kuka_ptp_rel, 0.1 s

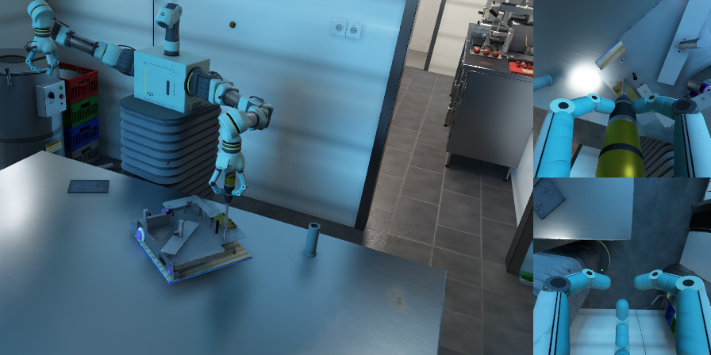R joints 124 69 -89 114 -126 150 -81, 356 -369 348, 0 0 -100, -34 -94 0, 36, tips 0 -26 133, 23 13 133, -22 13 133. L joints 95 67 -81 61 -143 127 -86, 483 612 212, 1 5 -100, 84 -55 -2, 28, tips 0 22 132, 18 -9 132, -21 -12 132. Torso joints 309. Base. Camera 1734 1353 1025, -80 -39 -46, -49 86 11

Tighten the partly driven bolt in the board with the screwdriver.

R: GRIP(36.0)
L: PTP_REL {A1 0.01, A2 -0.47, A3 0.01, A4 -0.74, A5 -0.58, A6 0.52, A7 2.47}
L: GRIP(13.8)
